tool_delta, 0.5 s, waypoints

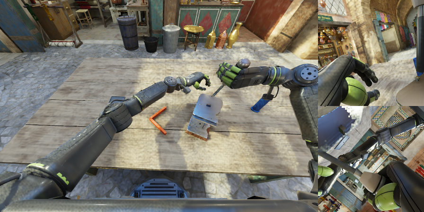R 244 259 396, -57 6 82, -80 18 -57, 0, tips 15 42 123, 21 49 124, 5 42 122, -12 47 122, -27 50 108. L 260 414 488, 75 66 6, -55 66 -51, 13, tips 15 -33 125, 24 -60 126, 6 -61 125, -10 -41 66, -21 -39 59. Base. Head 0 50. Camera 560, 0 77 64, 100 0 0

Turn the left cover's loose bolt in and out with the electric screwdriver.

R512496517497520505500t504525488i498477487m500498499l500500500 L500500500500500500499t500500500i500500500m500501501r500500500l500500499 B500500500
